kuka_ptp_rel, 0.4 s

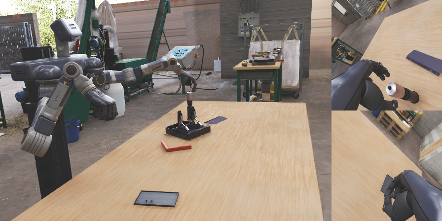R joints 71 65 -39 124 68 -114 25, 383 -320 256, 0 1 -100, 100 0 -1, 0, tips 16 44 106, 19 50 107, 6 43 71, -10 41 63, -21 39 58. L joints 68 86 -68 52 58 -71 24, 551 633 205, -1 1 -100, -74 -67 0, 56, tips 15 -12 124, 24 -82 125, 6 -82 125, -10 -40 67, -22 -39 59. Torso joints 500. Base. Camera 914 -1442 580, -24 94 -23, 97 23 -6

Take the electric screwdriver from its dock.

R: PTP_REL {A1 0.42, A2 -1.08, A3 -0.77, A4 0.42, A5 -0.86, A6 0.50, A7 -0.54}
L: PTP_REL {A1 0.64, A2 -5.64, A3 -2.64, A4 0.82, A5 -3.28, A6 5.12, A7 1.40}
L: GRIP(55.4)
SET_torso({t1 5.2})
